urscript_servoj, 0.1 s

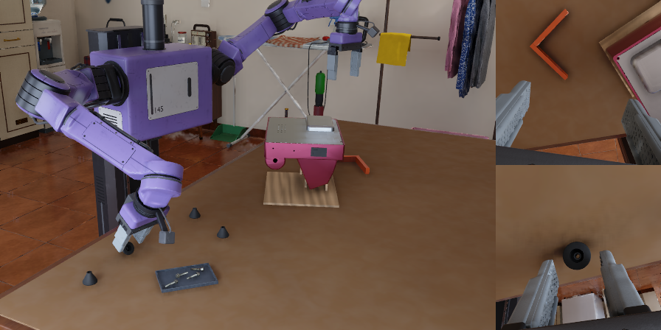R joints 110 56 46 81 -22 -122 -123, 431 -413 36, -57 0 -82, 1 -100 0, 44. L joints 160 55 35 93 -16 -120 -126, 470 379 310, 0 0 -100, -15 -99 0, 94. Torso joints 645. Base. Camera 1325 -1069 587, -61 72 -33, 76 65 1
servoj([1.9120, 0.9782, 0.8001, 1.4079, -0.3776, -2.1330, -2.1443]) # right
rq_move(136) # right
servoj([2.7886, 0.9665, 0.6030, 1.6162, -0.2794, -2.0995, -2.2019]) # left
rq_move(0) # left
set_torso([0.645])
set_base([0.000, 0.000, 0.0000])

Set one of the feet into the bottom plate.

servoj([1.8859, 0.9826, 0.8037, 1.4116, -0.4082, -2.0974, -2.1635]) # right
set_base([0.000, 0.000, -0.0004])
